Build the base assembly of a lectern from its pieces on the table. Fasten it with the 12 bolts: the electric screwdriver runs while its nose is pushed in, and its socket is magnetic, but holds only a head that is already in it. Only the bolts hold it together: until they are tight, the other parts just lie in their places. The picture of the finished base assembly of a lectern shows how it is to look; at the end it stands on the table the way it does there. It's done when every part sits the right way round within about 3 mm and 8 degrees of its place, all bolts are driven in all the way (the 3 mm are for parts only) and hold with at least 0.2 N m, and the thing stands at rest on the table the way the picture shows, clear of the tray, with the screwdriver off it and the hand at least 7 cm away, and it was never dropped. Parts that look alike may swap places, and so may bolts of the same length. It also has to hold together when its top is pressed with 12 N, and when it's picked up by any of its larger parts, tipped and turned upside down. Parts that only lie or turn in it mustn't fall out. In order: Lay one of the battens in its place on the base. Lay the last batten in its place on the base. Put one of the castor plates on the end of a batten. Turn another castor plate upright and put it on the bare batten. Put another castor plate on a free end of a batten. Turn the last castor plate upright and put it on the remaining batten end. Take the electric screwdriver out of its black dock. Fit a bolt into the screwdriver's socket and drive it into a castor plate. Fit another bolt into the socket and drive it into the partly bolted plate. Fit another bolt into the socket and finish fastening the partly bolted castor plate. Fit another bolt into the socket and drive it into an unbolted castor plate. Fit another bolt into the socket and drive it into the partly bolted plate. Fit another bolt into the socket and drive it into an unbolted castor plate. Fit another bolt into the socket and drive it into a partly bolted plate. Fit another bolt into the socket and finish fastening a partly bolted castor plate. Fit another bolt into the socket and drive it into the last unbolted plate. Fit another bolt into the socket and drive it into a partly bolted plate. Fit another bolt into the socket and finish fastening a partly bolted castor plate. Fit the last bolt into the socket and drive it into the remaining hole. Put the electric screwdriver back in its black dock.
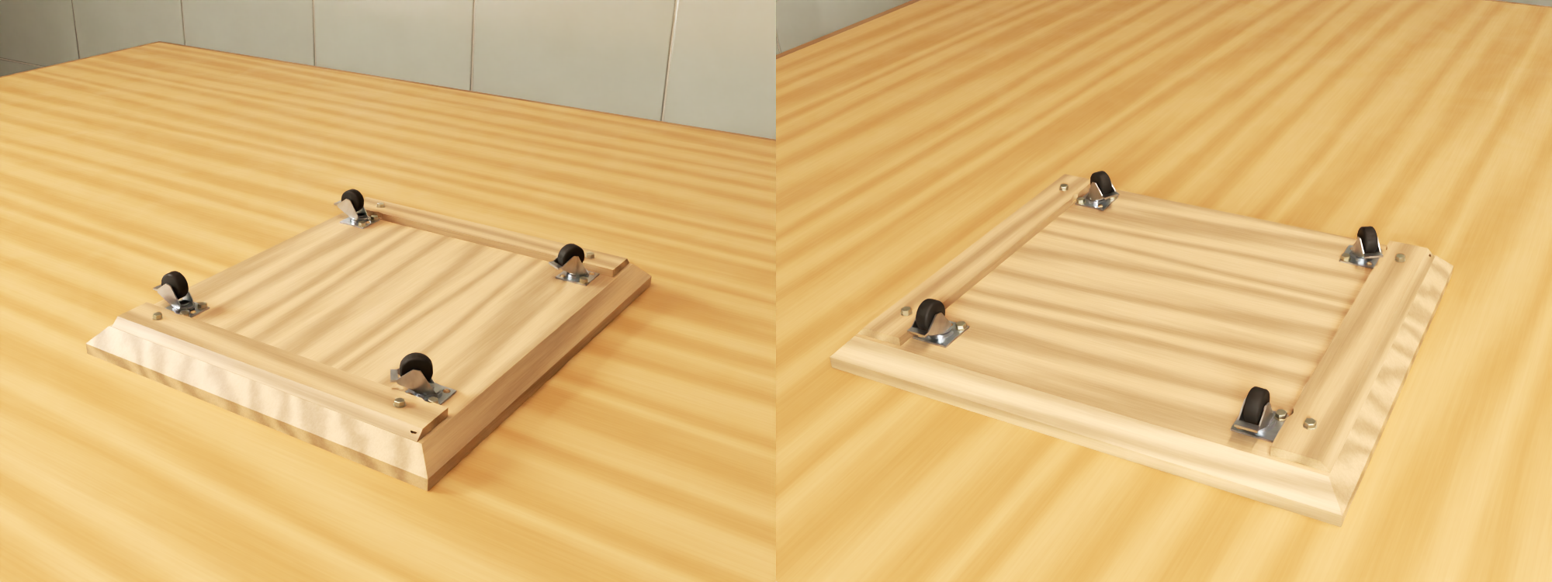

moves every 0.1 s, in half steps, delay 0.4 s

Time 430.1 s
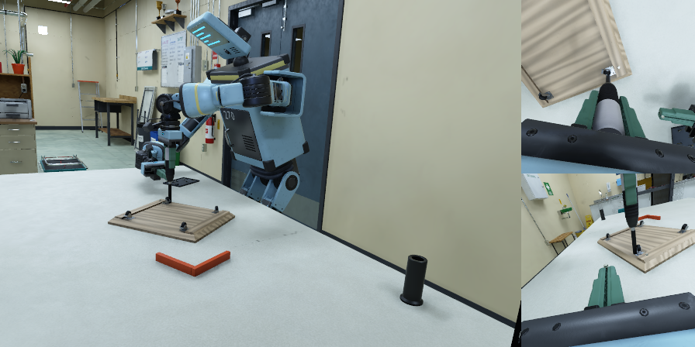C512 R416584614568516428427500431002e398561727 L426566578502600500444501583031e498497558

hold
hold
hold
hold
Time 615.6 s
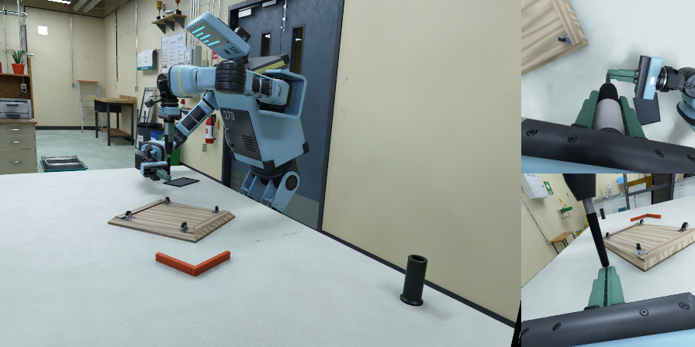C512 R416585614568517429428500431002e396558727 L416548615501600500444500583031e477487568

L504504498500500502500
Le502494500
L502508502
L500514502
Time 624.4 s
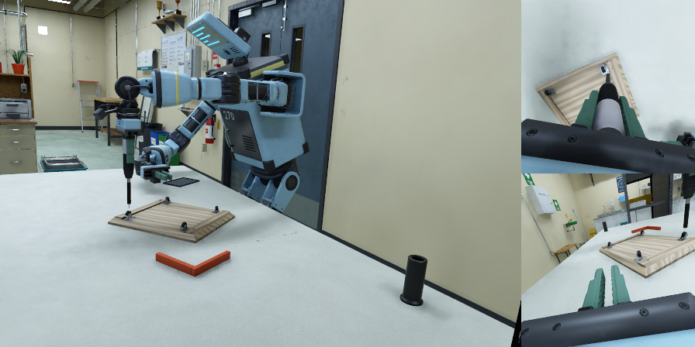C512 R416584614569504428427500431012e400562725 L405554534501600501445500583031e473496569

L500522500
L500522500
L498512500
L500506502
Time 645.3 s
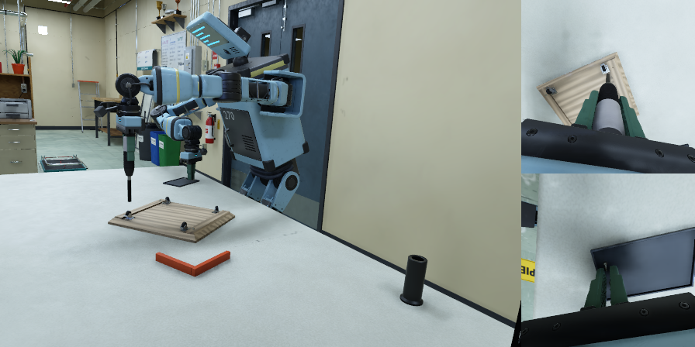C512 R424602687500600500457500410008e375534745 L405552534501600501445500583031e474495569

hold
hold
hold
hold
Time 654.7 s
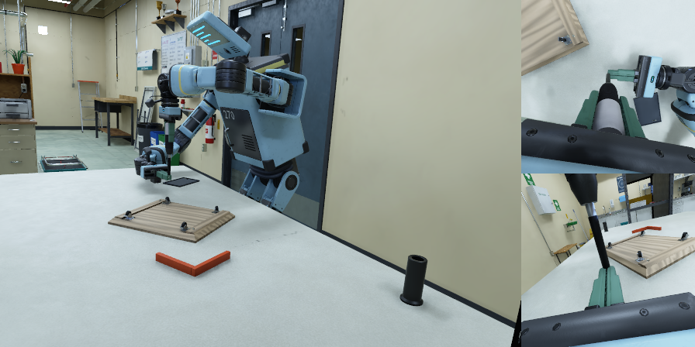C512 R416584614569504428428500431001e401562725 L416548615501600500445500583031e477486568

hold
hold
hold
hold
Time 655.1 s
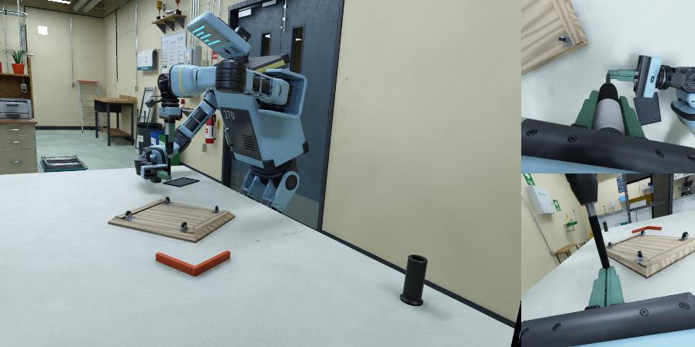C512 R416584614569504428428500431000e401562725 L416548614500600500445500583031e477486568

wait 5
R500498500500500500515
R500498500500500500510
hold
hold
hold
L500492502
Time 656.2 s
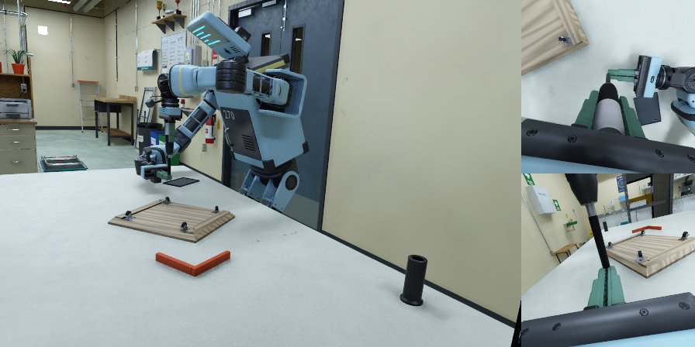C512 R416583614569504428428500431012e401562725 L416548614501600500444500583031e477486568

R500502500 L500484500
L500474500
L500468498
L500470500
L500478500
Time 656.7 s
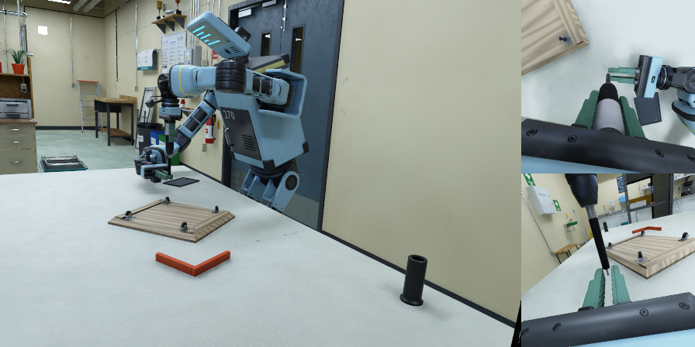C512 R416584614569504428428500431012e401562725 L416547615501600500445500583031e477486568

hold
L498496500
hold
L500498500
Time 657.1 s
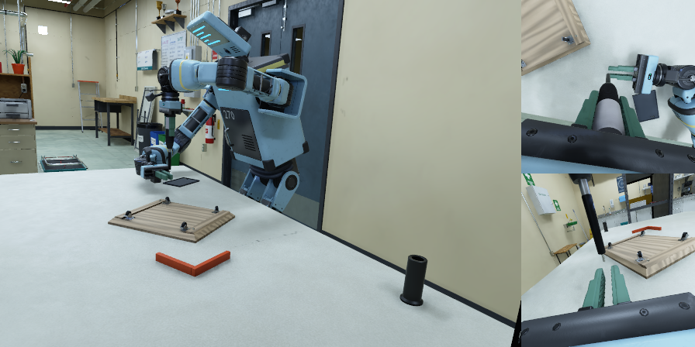C512 R416584614569504428428500431012e401562725 L416541614501600500444500583031e478484568

hold
hold
hold
hold
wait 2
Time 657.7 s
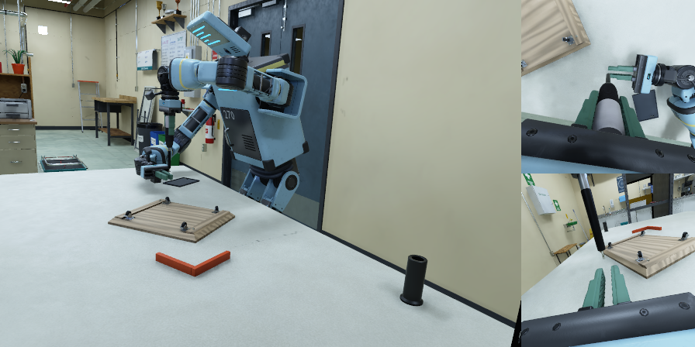C512 R416584614569504428428500431012e401562725 L416541614501600500444500583031e477483568

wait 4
B501503500
B502508500
B503514500
B504520499
B505525499
B506529499
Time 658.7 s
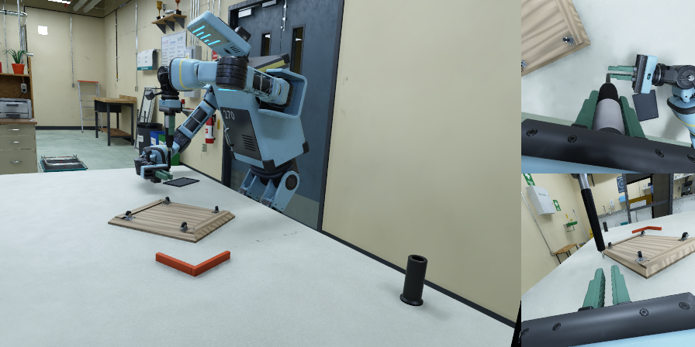C512 R416584613569504428428500431012e402562723 L416541614501600500444500583031e478483566

B507532500
B507534500
B507535499
B507534499
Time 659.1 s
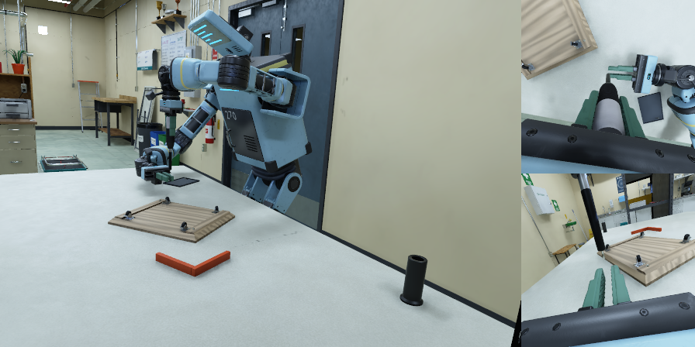C512 R420584604569504427427500431012e406562714 L420541605501600500445500583031e482483557

B507533499
B507531499
B506528499
B505523500
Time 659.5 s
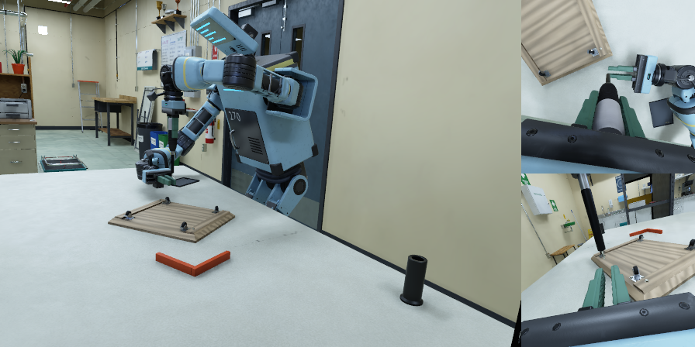C512 R426584590569504427427500431012e411562700 L425541591501600500445500583031e487483542

B504518500
B502513500
B501507500
hold
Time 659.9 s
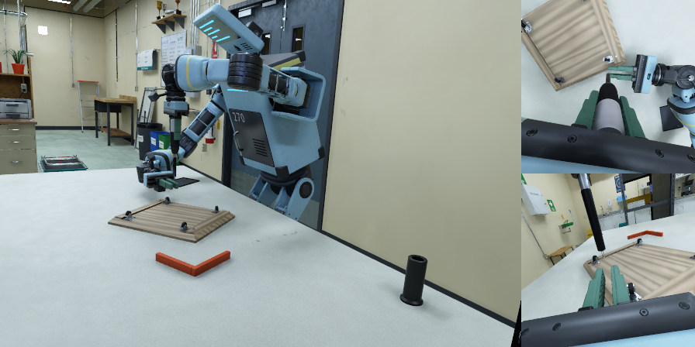C512 R430584578568504427427500431012e416562688 L430541578501600500445500584031e492483531

hold
hold
hold
hold
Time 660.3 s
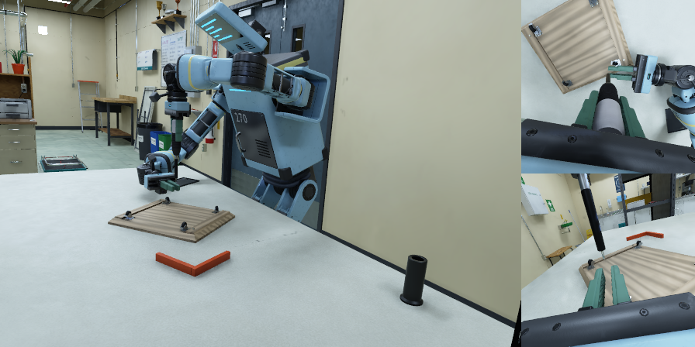C512 R432584573568504427427500431012e418562685 L432541574501600500445500583031e493483527

hold
hold
hold
hold
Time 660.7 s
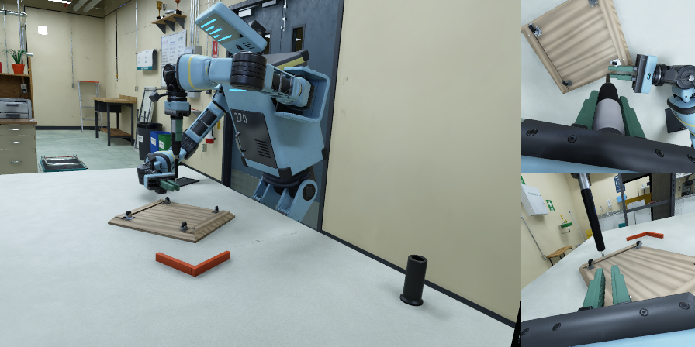C512 R432584574568504427427500431012e418562685 L432541574501600500445500584031e493483527

hold
hold
hold
hold
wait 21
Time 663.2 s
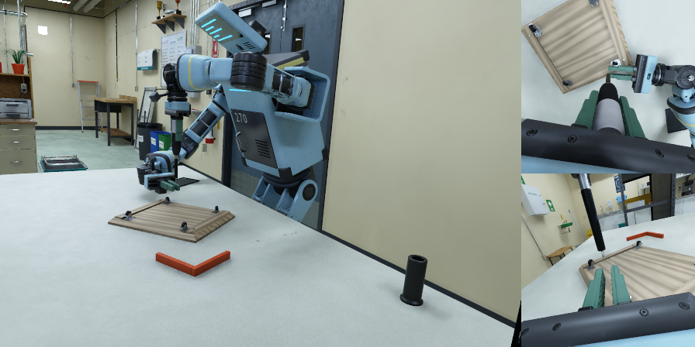C512 R432584574568504427427500431012e418562685 L432541574501600500445500583031e493483527

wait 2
R500494500 L496500494
R500488500 L489502485
R494478508502500504500 L478504469
R489470521506500506500 L467506456
R476466539513500511500 L456510442
R467468558517500517500 L448510433
R458468571521500521500 L446510429e483508509
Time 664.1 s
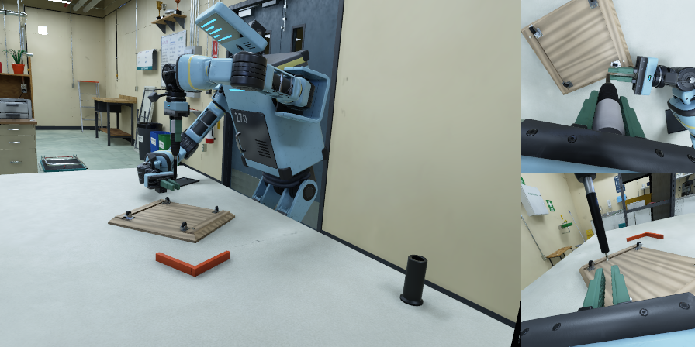C512 R432582574568504427427500431012e416561686 L430541572501600500445500584031e493484527

R453472579525500523500 L444512429
R449472585527498522500 L444512427
R447472587526498525500 L442512427
R449474587526498525500 L446516431e464510528
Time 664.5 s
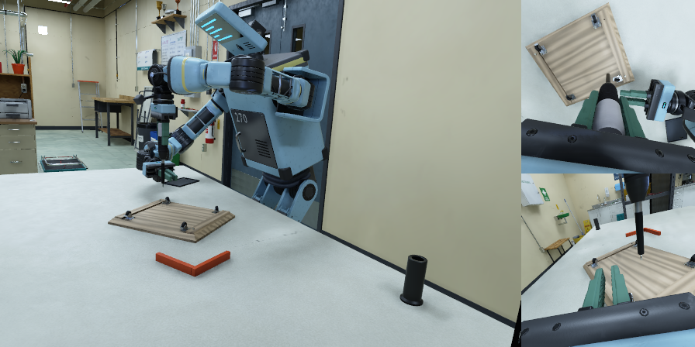C512 R426575584567519428427499432012e405553700 L420544559501600501445500583031e490487528

R449474587528500524500 L452520439
R449476587528500524500 L461518454498498502500
R447476587528498524500 L474520469
R447472587528498524500 L483516485
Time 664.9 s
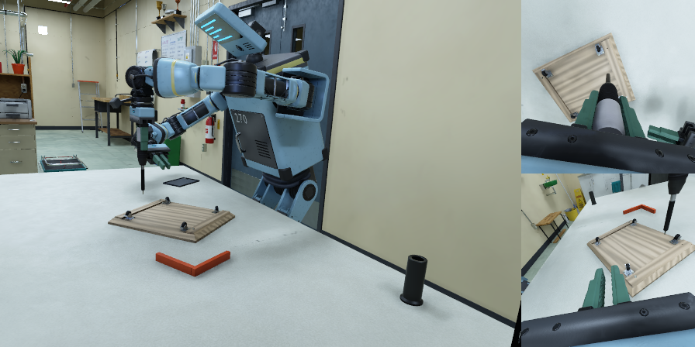C512 R415569602561544434427499432012e395538716 L408547543501600501445500583031e483490533

R447472589528500524500e495436548 L492512494
R447472591526500525500 L498506500
R447470591526498525500
R447470589527498522500
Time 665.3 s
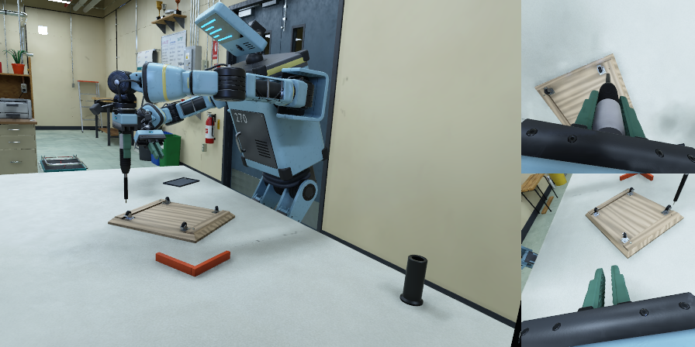C512 R403563621550567446427499432012e392524728 L401552533501600500444500583031e478494538

R445470587528500524500
R447470587528500524500
R447468587528498524500
R447466589528498524500
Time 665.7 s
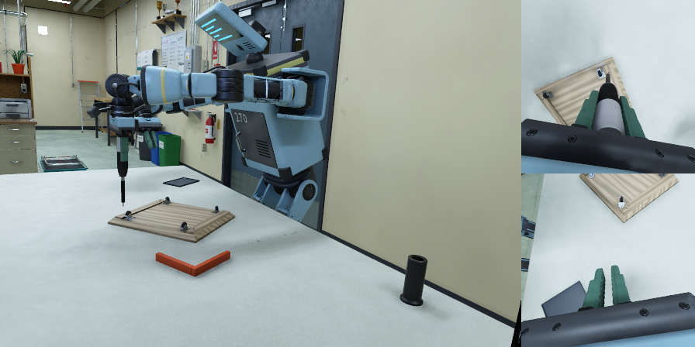C512 R391557641536585461427499432012e392512738 L401553533501600500444500583031e477494538

R445468589528500524500
R449470583525500523500
R454474573521498519500
R465480554517498515500
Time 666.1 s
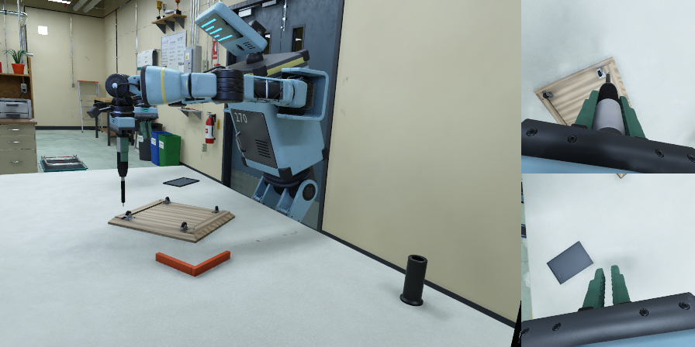C512 R379550660519596479427499431012e395505745 L400553533500600500444500583031e477494538

R478486535513500511500e505486510
R489494519
R496498506502500502500
hold
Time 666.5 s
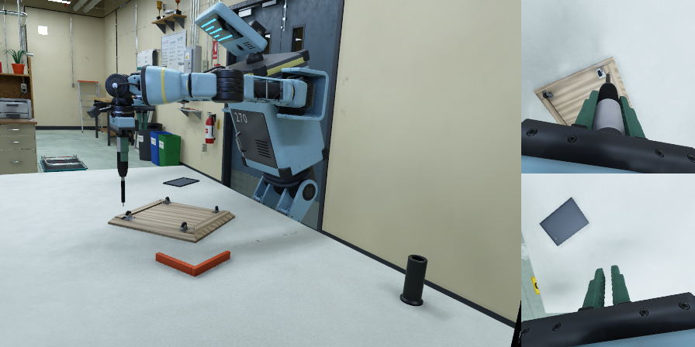C512 R369544677503600496427499431012e398502750 L400553533500600500444500583031e477494538

R500500500
R500500500
hold
hold
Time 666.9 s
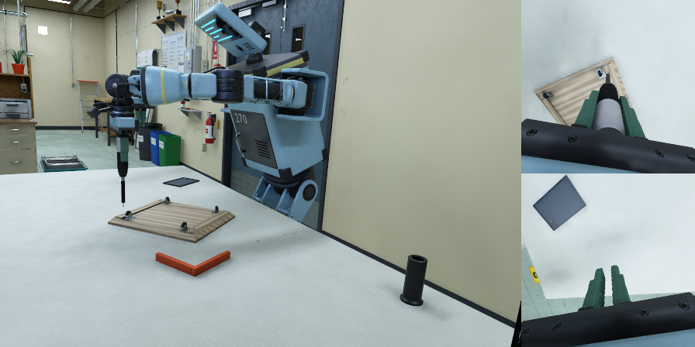C512 R367542681499600500427499431012e398500751 L400553533500600500444500583031e477494538

hold
hold
hold
hold
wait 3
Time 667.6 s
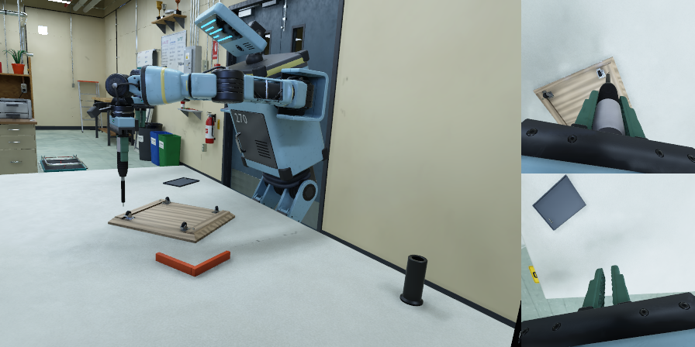C512 R367542681499600500427499431012e398500751 L400553533500600500444500583031e477494538

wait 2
L500500500
L500504502
L500510504
L500516504
L502522502
L502524502
L500522500
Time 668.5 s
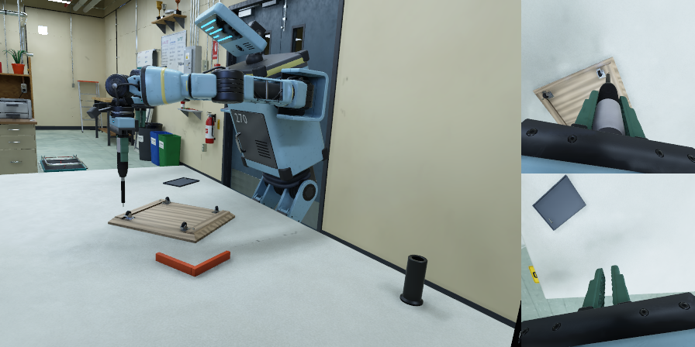C512 R367542681499600500427499431012e398500751 L400554533500600500444500583031e477495538

L500516500
L500510500
L500506500
hold
